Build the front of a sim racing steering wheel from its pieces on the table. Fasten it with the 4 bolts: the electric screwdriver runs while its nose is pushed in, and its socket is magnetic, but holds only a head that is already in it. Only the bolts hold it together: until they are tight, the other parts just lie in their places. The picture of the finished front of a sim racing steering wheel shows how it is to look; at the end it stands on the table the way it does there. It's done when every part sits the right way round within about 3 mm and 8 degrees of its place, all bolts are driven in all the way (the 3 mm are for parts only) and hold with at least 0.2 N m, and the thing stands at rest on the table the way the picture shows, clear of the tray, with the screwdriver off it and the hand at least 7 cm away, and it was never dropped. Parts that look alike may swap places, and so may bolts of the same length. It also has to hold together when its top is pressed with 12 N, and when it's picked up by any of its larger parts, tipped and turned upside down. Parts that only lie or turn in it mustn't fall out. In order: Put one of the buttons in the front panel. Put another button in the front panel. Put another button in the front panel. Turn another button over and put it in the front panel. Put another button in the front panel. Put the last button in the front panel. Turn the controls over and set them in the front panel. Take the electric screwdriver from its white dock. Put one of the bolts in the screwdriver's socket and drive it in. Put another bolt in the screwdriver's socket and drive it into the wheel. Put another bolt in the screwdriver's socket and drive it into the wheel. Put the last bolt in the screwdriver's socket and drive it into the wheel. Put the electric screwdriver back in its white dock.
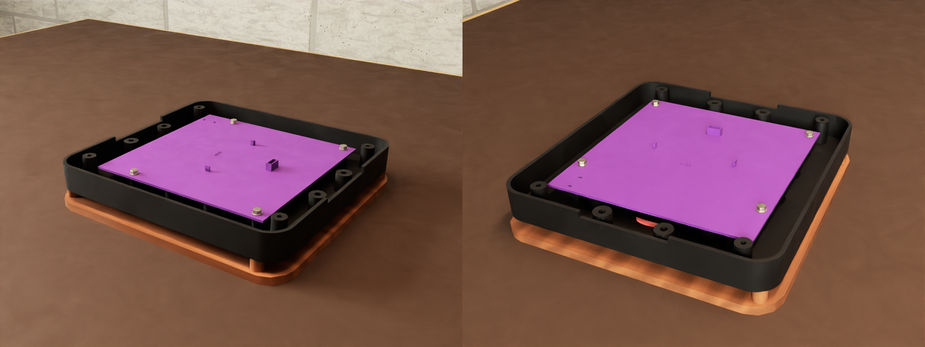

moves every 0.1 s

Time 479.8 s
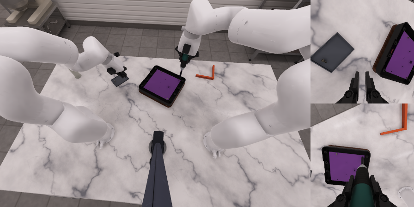C564 R540640389499600499591500458034e580557293 L444671386535594506594466498013e411557295

L485502505492486510500
L485502505492486510500
L484502504493487511500
L483502505493486511500
L484501506494486510500
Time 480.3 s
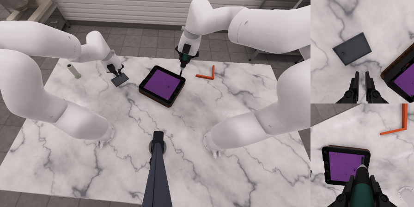C564 R540640389499600499591500458034e580557293 L436672389516599500595485526013e416557299

L484501505495486511500
L485500505496486511500
L485501505496486511500
L484502505496486512500
L485503504497487511500
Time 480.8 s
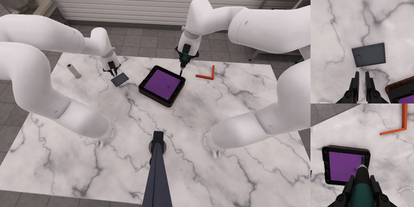C564 R540640389499600499591500458034e580557293 L428673391497600494586506550013e419557304

L487506504498488510500
L489513503498490508500
L493520502499494506500
L494525501499497504500
L498525499
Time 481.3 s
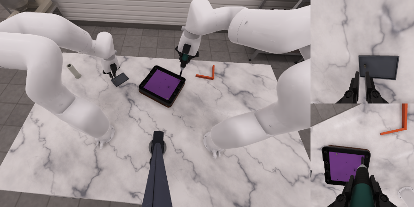C564 R540640389499600499591501458034e580557292 L423682393486599490578517560013e423559313

L499522499500499500500
L500516500
L500510500
L501504501
hold
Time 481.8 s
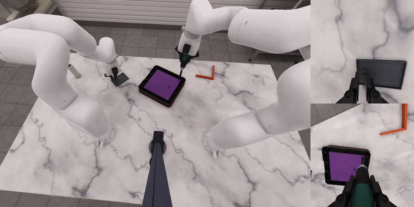C564 R540640389499600499591500458034e580557293 L423688393487599490577517561013e425560318

hold
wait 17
L500502500
L500503500500499500500
L500504499500498500500
L500504500500497500500
